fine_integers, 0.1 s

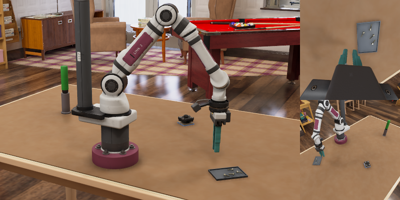R 117 -343 74, 0 1 -100, -85 -53 -1, 14. Camera -1351 -843 701, 85 44 -28, 46 -89 1
11722,-34329,7409,-27409,15194,3,1441

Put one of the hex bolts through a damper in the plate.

9607,-36033,6685,-26167,17386,10,1441
